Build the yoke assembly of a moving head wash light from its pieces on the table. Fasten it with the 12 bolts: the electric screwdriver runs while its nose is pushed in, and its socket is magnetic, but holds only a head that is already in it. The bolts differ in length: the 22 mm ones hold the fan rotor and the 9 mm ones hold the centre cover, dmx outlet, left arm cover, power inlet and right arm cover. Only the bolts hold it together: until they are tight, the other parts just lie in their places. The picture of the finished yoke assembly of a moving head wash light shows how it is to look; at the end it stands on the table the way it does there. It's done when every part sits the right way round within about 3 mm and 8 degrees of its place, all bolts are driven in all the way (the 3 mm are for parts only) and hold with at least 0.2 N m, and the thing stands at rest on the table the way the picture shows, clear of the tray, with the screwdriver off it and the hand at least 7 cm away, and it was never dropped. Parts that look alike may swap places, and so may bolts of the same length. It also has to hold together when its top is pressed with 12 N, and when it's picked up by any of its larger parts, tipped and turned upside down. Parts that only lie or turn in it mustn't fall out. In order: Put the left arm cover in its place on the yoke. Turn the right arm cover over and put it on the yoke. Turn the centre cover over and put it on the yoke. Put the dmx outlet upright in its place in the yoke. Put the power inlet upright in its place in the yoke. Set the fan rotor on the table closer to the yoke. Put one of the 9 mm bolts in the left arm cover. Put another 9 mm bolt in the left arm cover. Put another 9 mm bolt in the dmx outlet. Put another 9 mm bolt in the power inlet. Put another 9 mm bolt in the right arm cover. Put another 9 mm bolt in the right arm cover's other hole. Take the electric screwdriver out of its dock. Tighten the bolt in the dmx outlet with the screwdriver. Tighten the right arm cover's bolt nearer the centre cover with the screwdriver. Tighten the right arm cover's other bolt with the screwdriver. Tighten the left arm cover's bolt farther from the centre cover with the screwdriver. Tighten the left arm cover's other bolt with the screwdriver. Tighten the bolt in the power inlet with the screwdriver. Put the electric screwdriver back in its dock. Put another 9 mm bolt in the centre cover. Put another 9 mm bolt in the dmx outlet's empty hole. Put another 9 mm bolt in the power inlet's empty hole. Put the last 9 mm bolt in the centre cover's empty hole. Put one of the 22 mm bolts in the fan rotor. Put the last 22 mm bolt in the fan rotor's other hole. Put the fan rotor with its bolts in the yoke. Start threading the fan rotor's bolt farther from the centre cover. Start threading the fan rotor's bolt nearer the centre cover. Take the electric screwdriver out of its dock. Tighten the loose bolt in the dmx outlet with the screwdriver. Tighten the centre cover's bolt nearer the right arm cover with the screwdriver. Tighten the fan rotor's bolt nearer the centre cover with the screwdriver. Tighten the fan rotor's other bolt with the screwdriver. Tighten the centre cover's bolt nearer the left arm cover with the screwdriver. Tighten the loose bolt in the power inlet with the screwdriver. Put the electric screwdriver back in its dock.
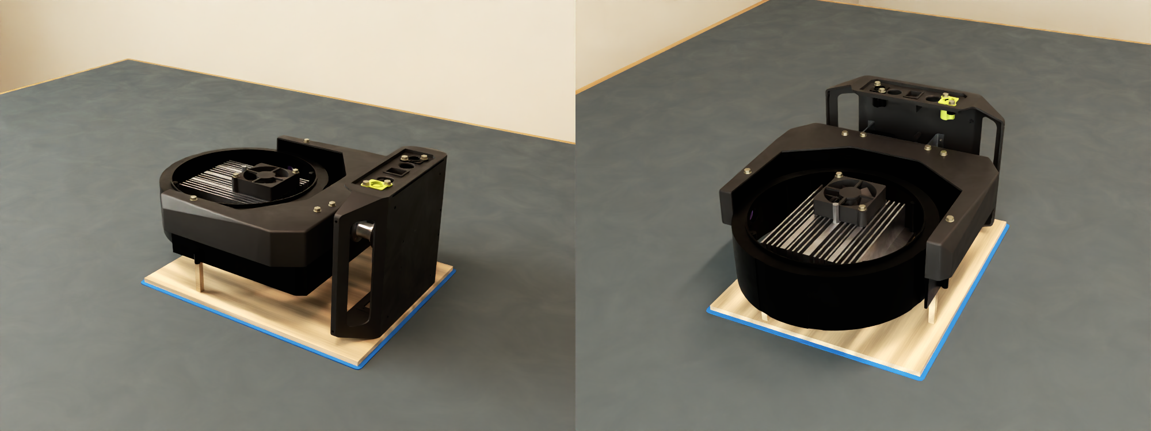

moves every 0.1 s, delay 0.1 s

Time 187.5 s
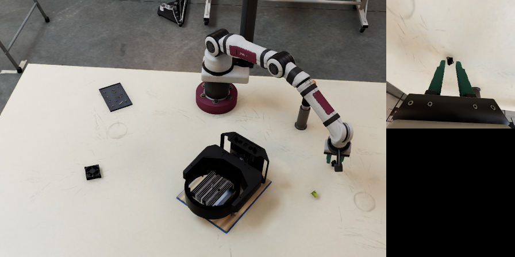C547 R623806494520593530405511528026

R503513504
R502509503
R501506502
hold
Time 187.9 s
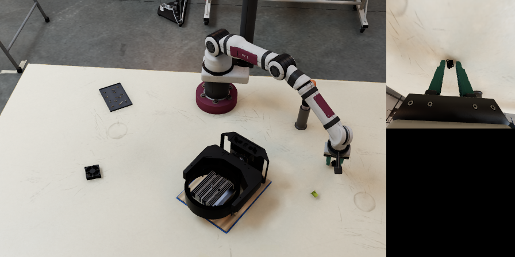C547 R624810496519593530405511528026

hold
R500500500500500500493
hold
R500500500500500500493
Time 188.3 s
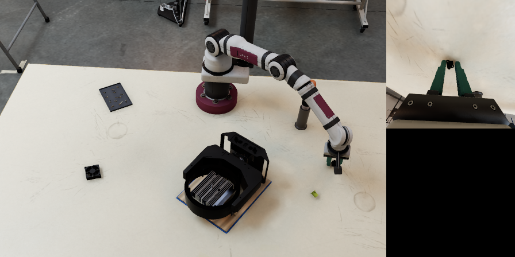C547 R624811496519593530405511528020

R500500500500500500493
hold
hold
R500500500500500500493
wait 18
R500495500
R500488500500501500500
R499485503503506501500
